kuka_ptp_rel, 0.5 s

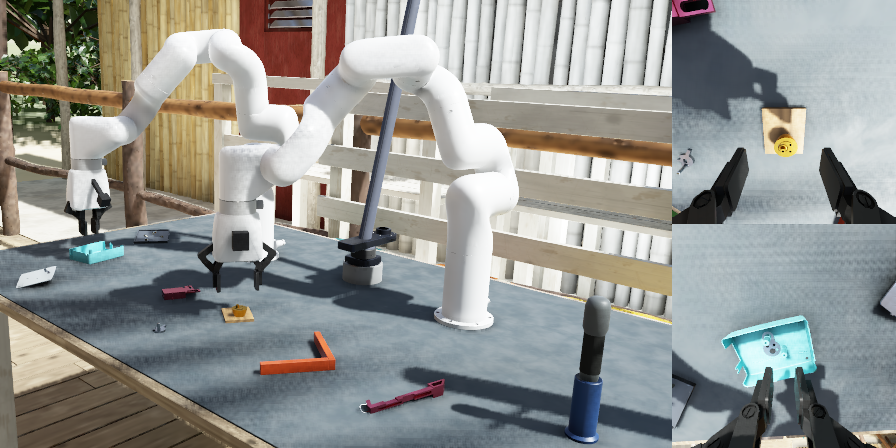R joints 25 15 -64 134 20 42 -139, 402 -605 92, 0 0 -100, 100 -8 0, 23. L joints 95 25 -51 123 28 44 -97, 396 -18 75, 0 0 -100, -84 54 0, 73. Camera 1287 1016 518, -74 -64 -22, -66 75 4

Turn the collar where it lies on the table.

L: PTP_REL {A1 -4.45, A2 5.99, A3 5.40, A4 0.03, A5 7.04, A6 -4.55, A7 -4.94}
